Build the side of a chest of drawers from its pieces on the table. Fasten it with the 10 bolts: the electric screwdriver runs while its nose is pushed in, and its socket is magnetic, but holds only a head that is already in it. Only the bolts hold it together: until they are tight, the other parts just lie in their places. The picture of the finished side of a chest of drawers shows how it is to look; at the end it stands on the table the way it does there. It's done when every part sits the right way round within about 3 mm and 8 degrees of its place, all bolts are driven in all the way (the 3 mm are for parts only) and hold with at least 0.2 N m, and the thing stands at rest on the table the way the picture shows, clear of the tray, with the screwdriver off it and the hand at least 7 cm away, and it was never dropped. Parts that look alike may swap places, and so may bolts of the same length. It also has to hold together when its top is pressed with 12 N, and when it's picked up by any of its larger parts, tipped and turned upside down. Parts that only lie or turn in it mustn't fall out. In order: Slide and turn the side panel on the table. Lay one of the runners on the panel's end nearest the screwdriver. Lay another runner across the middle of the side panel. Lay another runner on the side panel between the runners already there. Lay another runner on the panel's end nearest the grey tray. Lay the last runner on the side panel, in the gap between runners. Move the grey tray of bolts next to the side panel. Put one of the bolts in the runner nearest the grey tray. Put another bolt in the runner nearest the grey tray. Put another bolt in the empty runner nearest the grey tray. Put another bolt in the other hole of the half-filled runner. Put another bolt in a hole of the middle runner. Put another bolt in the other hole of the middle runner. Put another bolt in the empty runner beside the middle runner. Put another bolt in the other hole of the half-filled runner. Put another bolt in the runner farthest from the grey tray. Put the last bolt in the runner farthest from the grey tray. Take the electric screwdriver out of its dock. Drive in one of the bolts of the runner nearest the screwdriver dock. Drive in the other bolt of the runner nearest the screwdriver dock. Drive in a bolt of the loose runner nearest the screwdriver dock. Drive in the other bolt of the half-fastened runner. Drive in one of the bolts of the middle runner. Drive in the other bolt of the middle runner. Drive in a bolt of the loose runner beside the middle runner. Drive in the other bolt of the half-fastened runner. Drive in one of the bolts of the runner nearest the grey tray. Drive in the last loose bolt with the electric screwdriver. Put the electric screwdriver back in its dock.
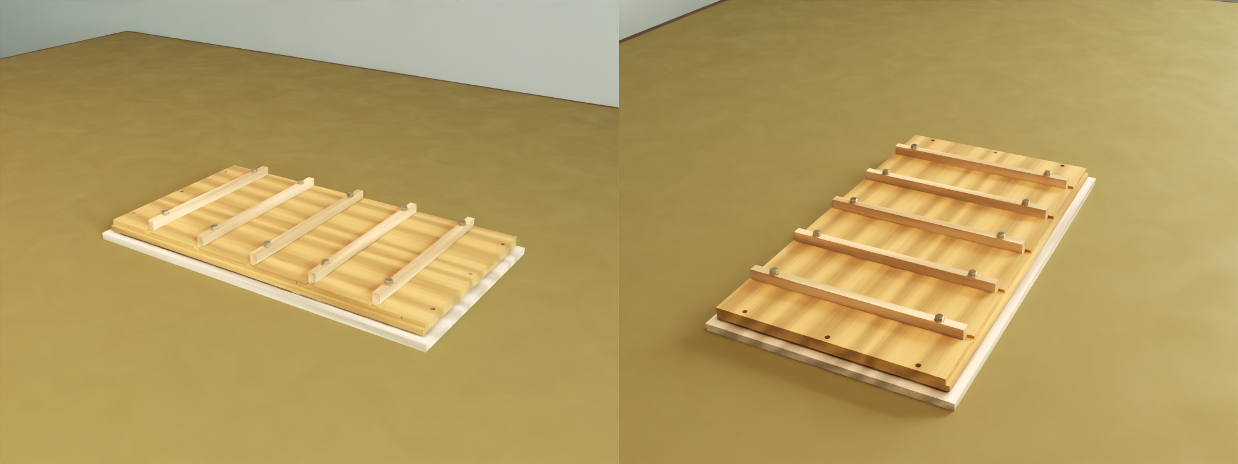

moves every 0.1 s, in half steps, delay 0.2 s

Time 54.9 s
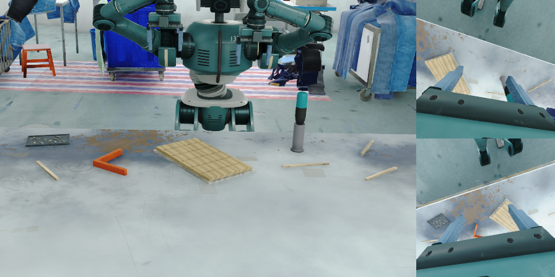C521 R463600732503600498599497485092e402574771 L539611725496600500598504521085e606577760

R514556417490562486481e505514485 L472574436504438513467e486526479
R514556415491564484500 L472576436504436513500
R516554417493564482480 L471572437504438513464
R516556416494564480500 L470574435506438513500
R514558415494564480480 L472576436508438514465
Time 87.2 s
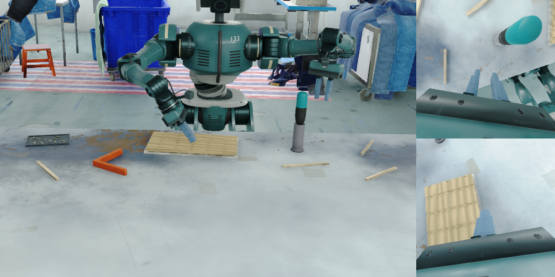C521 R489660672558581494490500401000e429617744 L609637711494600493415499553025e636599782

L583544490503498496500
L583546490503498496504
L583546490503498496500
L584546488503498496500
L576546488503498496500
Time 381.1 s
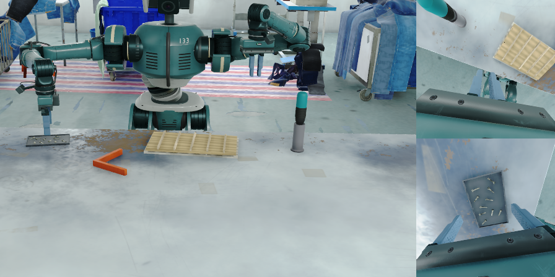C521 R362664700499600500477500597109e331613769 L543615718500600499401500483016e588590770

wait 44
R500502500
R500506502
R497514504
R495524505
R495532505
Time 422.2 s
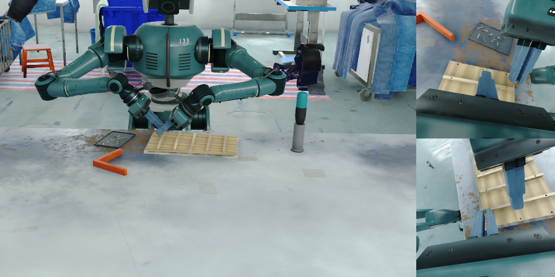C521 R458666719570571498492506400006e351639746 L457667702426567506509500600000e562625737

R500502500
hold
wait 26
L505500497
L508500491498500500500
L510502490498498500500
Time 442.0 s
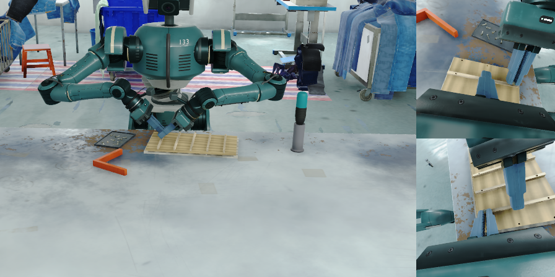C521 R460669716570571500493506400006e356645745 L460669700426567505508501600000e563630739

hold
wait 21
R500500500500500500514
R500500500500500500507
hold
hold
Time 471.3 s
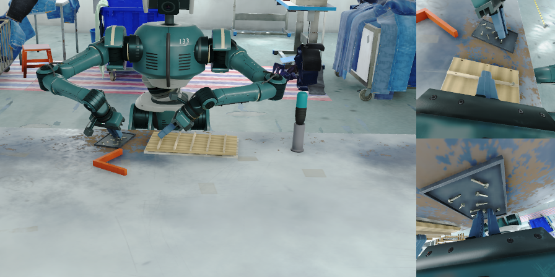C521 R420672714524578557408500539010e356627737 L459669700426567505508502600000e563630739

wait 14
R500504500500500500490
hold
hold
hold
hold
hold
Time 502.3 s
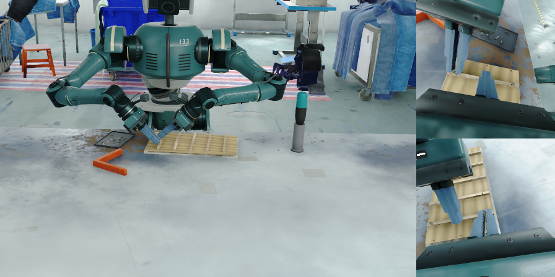C521 R458667684571570491493494400006e364642736 L459669700426567505508502600000e563630739

hold
hold
hold
hold
hold
hold
hold
hold
hold
hold
hold
hold
hold
hold
hold
hold
hold
hold
hold
hold
hold
hold
hold
hold
hold
hold
hold
hold
hold
hold
hold
hold
hold
hold
R498506500
hold
hold
hold
hold
hold
hold
hold
hold
hold
hold
hold
hold
hold
hold
hold
hold
hold
hold
hold
hold
hold
hold
hold
hold
hold
hold
hold
hold
hold
hold
hold
hold
hold
hold
hold
hold
hold
hold
hold
hold
hold
hold
hold
hold
hold
hold
hold
hold
hold
hold
hold
hold
hold
hold
hold
hold
hold
hold
R500506500
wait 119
R500506498
hold
hold
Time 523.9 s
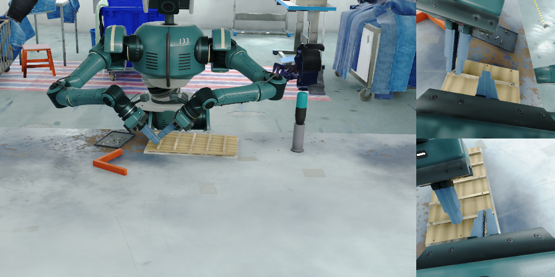C521 R458667684571570491493494400006e365643737 L459669700426567505508502600000e563630739

hold
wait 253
R500502500
R498500502
R498498502
R496496499
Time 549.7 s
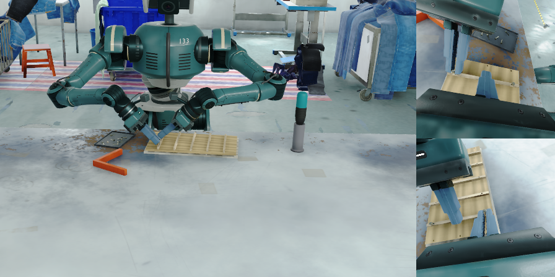C521 R458667684570571491493494400006e365643737 L459669700426567505508502600000e563630739

L502506502
R498500500
L500508500
hold
hold
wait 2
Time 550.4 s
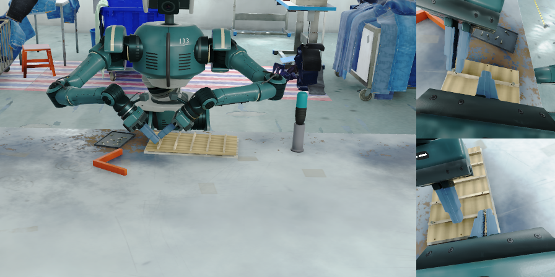C521 R458667684570571491493494400006e365642737 L459669700426567505508502600000e563630739

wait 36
R500502500
R500504500
R500506500
R500506498
R500504498
R500504500
R500504500
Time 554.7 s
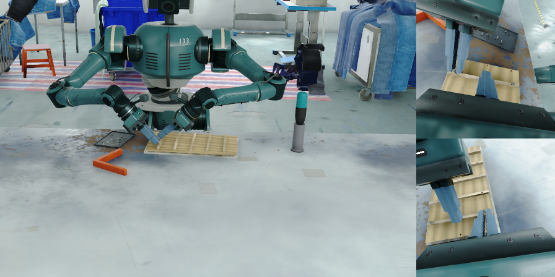C521 R458668684570571491493494400006e365643737 L459669700426567505508502600000e563630739

R500506500
hold
R500504500
R500504500
R500506500
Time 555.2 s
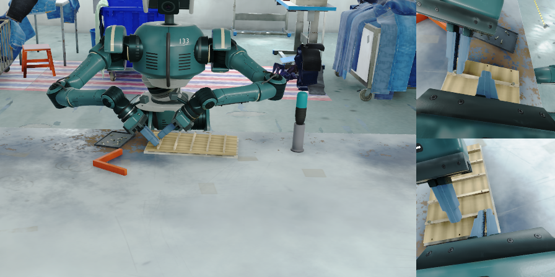C521 R458669684570571491493494400006e365643737 L459669700426567505508502600000e563630739

R500506500
R500506498
hold
R500506500 L502506500
hold
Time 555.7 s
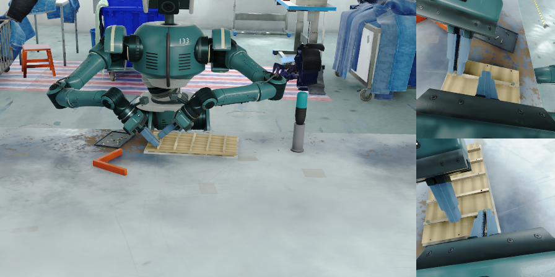C521 R458670684571570491493494400006e365644737 L460669700426567505508502600000e563630739

L500508500
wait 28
R500506500500500502514
R500506500500500502507
hold
hold
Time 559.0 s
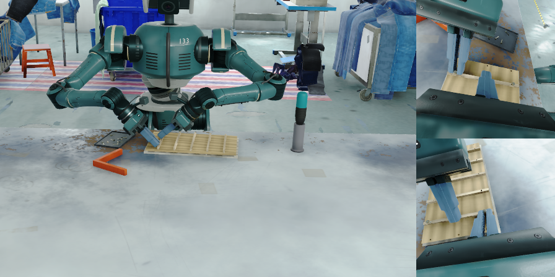C521 R458670684570570491493494400014e365643737 L459669700426567505508502600000e563630739

R500506500 L502506500
hold
hold
L500508500
hold
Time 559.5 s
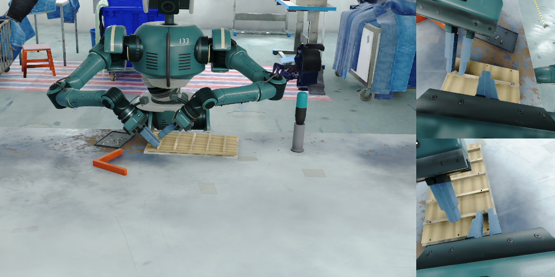C521 R458670684570571491493494400013e365644737 L460669700426567505508501600000e563630739

hold
hold
hold
hold
hold
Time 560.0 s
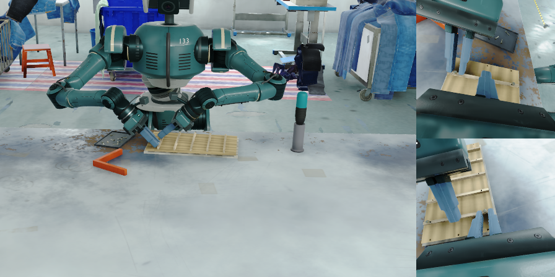C521 R458670684570571491493494400013e365644737 L459669700426567505508502600000e563630739

hold
hold
hold
hold
hold
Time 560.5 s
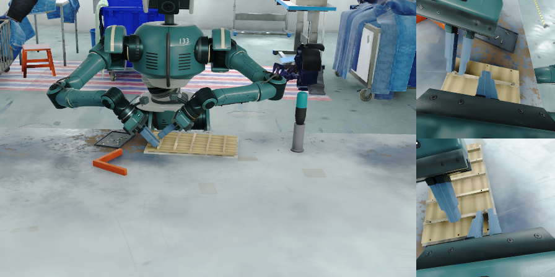C521 R458670684570570491493494400013e365644737 L459669700426567505508502600000e563630739

hold
hold
hold
hold
hold
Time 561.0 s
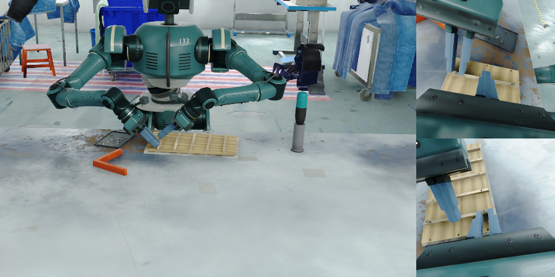C521 R458670684570570491493494400013e365644737 L459669700426567505508502600000e563630739

hold
hold
hold
hold
hold
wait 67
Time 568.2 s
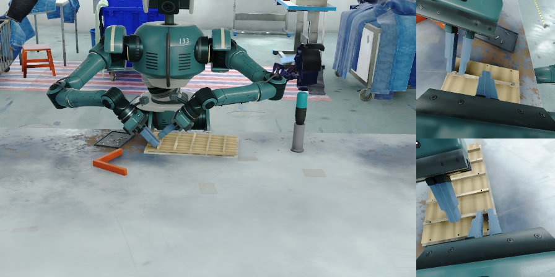C521 R458670684570570491493494400013e365644737 L459669700426567505508502600000e563630739

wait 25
R500502500
R500498500
R500490500
R500480500 L502506502
R498476502504502501500
R493474505510508500500
R486476510520516500500 L500508500
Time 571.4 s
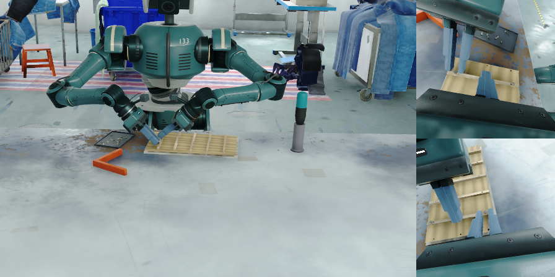C521 R458666684570571492493495400013e365642736 L460669700426567505508501600000e563630739

R479476516533522500500
R471482523542530502500
R465488526551538502500
R460492529556542505500
R459494531558544507503
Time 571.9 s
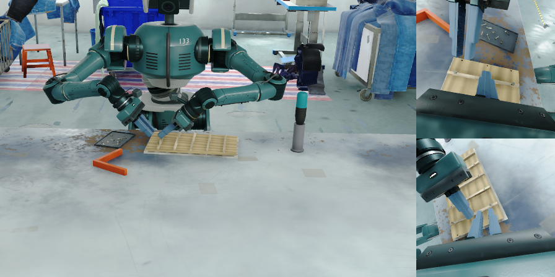C521 R451660690568573498469527409013e360638738 L459669700426567505508502600000e563630739

R459496531555544509500
R459500531553544508500
R459502531553544510496
R459502531553544512500
R459502531552544516500
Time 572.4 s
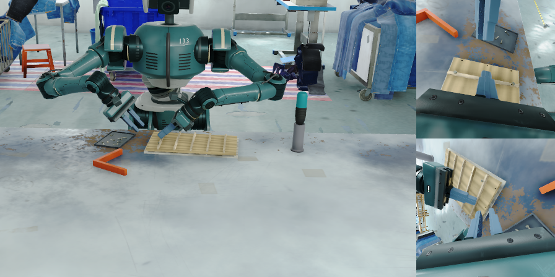C521 R438659700563577512432562461012e353635743 L459669700426567505508502600000e563630739

R457500533552544516500
R457500533552546518500
R457502533551546520500
R459504531551546522500
R459508531550546524500
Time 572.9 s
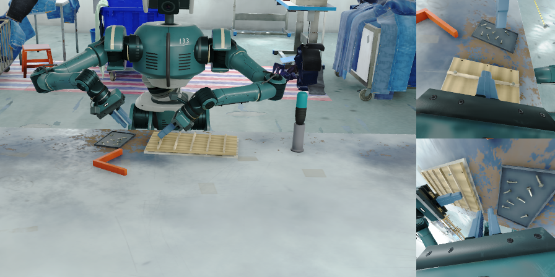C521 R427659709557578523418552525012e346631748 L459669700426567505508502600000e563630739

R459512531550546526500
R462518529548546525500
R467524524542542524500
R472530519535532521500
R481530513524522515500
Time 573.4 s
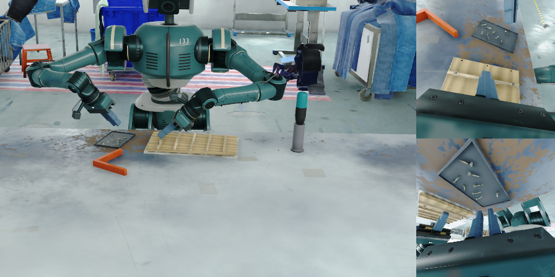C521 R418663716552579534430516570012e341628753 L459669700426567505508502600000e563630739

R490528508515514509500
R495522503507506505500
R498516500 L502506500
R500510500
hold
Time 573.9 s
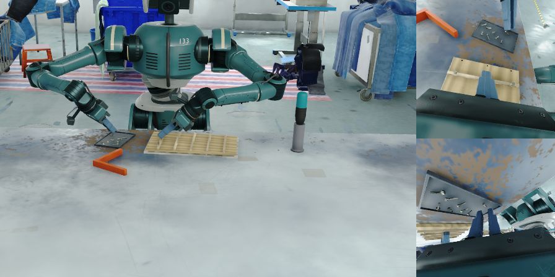C521 R415670718549578538438500579012e341629755 L460669700426567505508501600000e563630739

hold
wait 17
R500502498500496500500
R498502498500492500500
R496500499500486500500
R496500499500484500500
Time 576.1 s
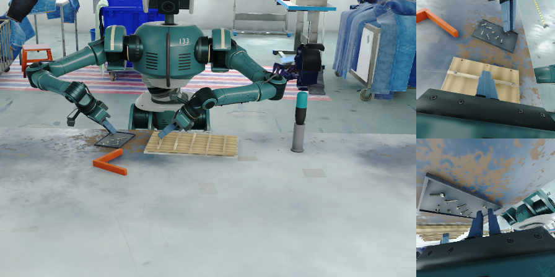C521 R415670718548578540436501577012e341630754 L460669700426567505508501600000e563630739

R496504499500488500500
R498508498500492500500
R500510500
R500510500
R498508500
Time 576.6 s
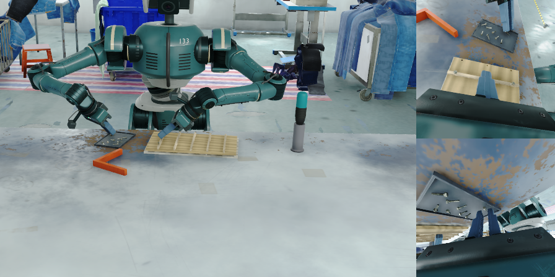C521 R414671717544578544429501570012e343631752 L460669700426567505508501600000e563630739

R498506500
R498506500 L500508500
hold
hold
hold
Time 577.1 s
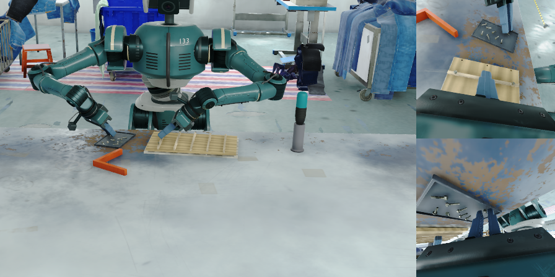C521 R414672717544578544429501570012e343631752 L460669700426567505508502600000e563630739

hold
hold
hold
hold
hold
hold
hold
hold
hold
hold
hold
hold
hold
R500504500500500500488
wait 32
R500500500 L500506502
R500496500
R502490498498498500500 L500504500
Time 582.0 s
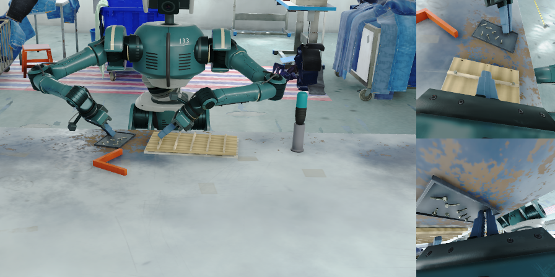C521 R414672717544578544429501570006e343631752 L460669700426567505508501600000e563630739

R506480499494494497500 L502498500
R515474499488488490500 L502494500
R523468498479478484500 L504486499
R533464496470470478500 L513484498
R545462496461462470500 L523488498
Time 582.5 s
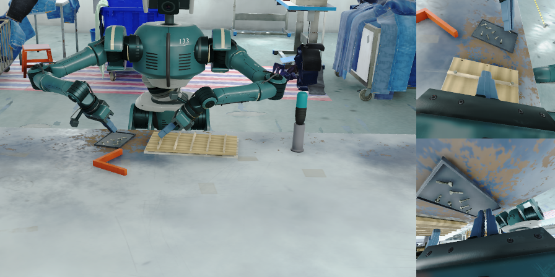C521 R418666717546579540421516559006e343630751 L460667700427568505508501600000e563629739

R551468500457456467500 L533492498
R555474498453454469500 L543496498
R558482497452454473500 L545502496
R560492497452456475500 L538506495
R562498496450456474500 L527508495
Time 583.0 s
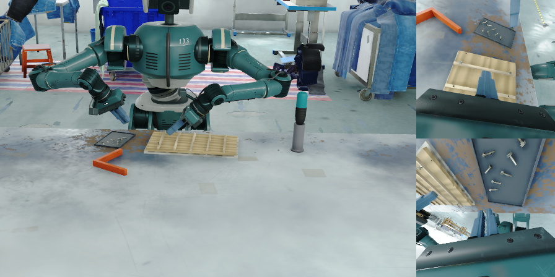C521 R431659717554579528416552513006e346632748 L470665700427568505508501600000e569628743

R564498498450454476500 L516508499
R564500498449454480500 L508506500
R564500498447456482500 L502504500
R565500498447456482500 L500502500
R564500498446456484500
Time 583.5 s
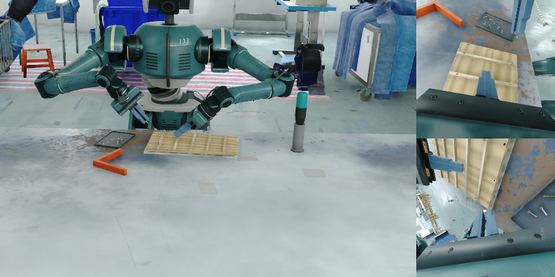C521 R450659716562577513440558445006e353637743 L474667699427568505508501600000e571629745

R564500498443456487500
R564500498443456489500
R562502498445458491500
R558506497449462492500
R547510497456468494500
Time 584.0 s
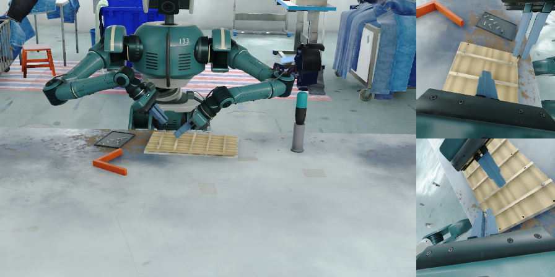C521 R466659715567574501474525407006e363642737 L474667699427568505508501600000e571629745

R535516499468476496500
R522520500480486498500
R510522500490494498500
R502520500
R500514500
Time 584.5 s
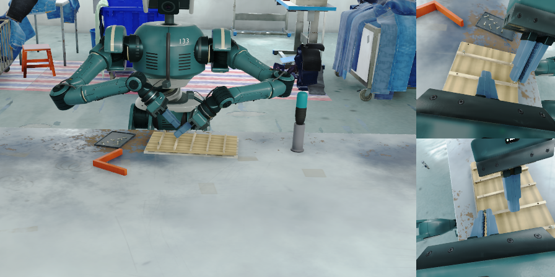C521 R474664715570571495493500400006e368645736 L474667699427568505508501600000e571629745

R500508500
hold
hold
hold
hold
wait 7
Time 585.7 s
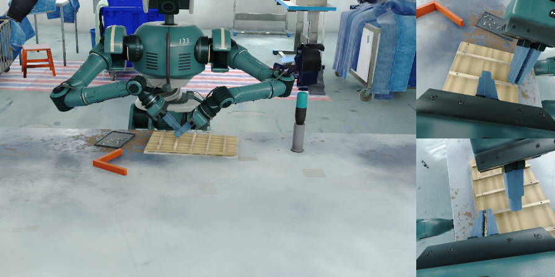C521 R474666715570571495493500400006e368646737 L474667699427568505508501600000e571629745

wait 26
L500502500
L500504500
L498506500
L498506500
L500506500
L500508500
L500508500
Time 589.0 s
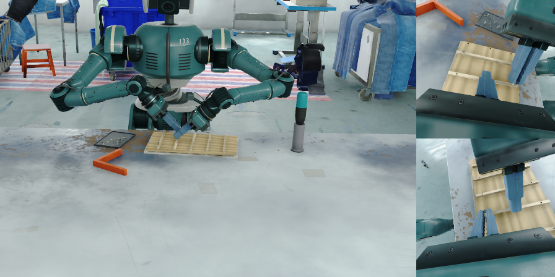C521 R474666715570571495493500400006e368646737 L474668699427568505508501600000e571629745

L500508500502500498500
hold
hold
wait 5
Le497526506
Re498494498
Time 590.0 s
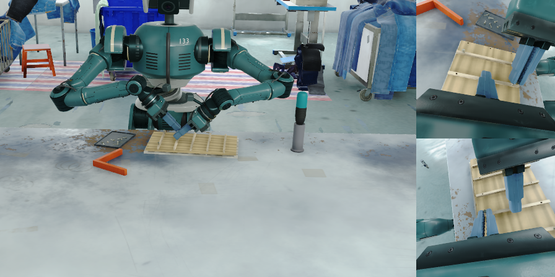C521 R474666715570571495493500400006e368646737 L473669699426568505508501600000e570630745

R500500500
L502506502
hold
hold
L500506500
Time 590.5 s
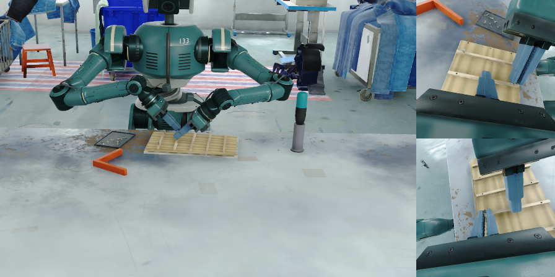C521 R474666715570571495493500400006e367645737 L474669699427568505508501600000e570632746

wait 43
R500502502
R500504502
hold
R500504500
R500506500
R500506500
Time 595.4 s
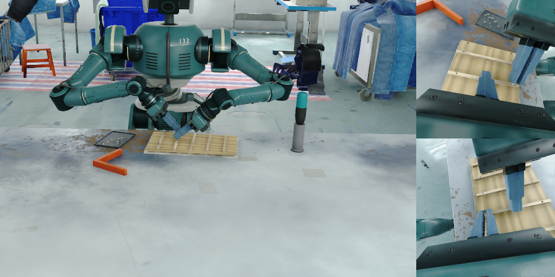C521 R474666715570571495493500400006e367645737 L474669699427568506508501600000e570632746

R500506500
hold
hold
hold
R500502500
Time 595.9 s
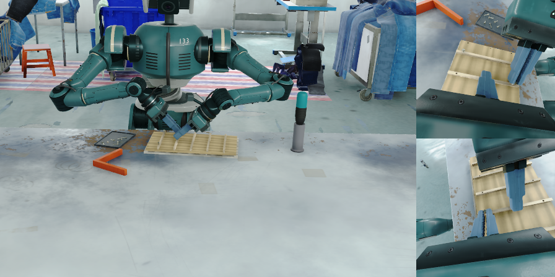C521 R474667715570571495493500400006e367646737 L474669699427568506508501600000e570632746

R500504500
R500506500
hold
R500504500
R500506500
hold
